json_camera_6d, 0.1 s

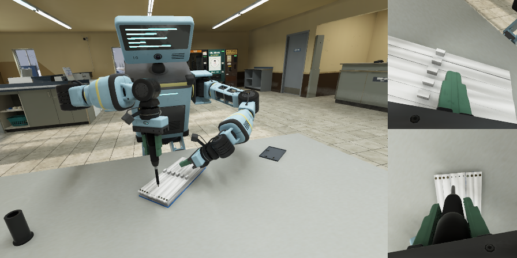R -139 77 645, 3 96 27, -93 -7 36, 34. L -47 152 821, -75 42 51, 41 -30 86, 0. Base. Camera 474, -4 -95 -32
{"right": {"position": [-0.139, 0.077, 0.645], "rotation": [-0.360, 0.267, -0.894, -0.932, -0.068, 0.355], "gripper": 0.034}, "left": {"position": [-0.047, 0.152, 0.821], "rotation": [-0.515, -0.856, -0.054, 0.413, -0.303, 0.859], "gripper": 0.000}, "base": [0.000, 0.000, 0.000]}

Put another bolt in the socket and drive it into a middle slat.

{"right": {"position": [-0.142, 0.094, 0.641], "rotation": [-0.359, 0.263, -0.895, -0.933, -0.068, 0.354], "gripper": 0.000}, "left": {"position": [-0.045, 0.156, 0.834], "rotation": [-0.615, -0.788, 0.027, 0.417, -0.296, 0.859], "gripper": 0.000}, "base": [0.000, 0.000, 0.000]}
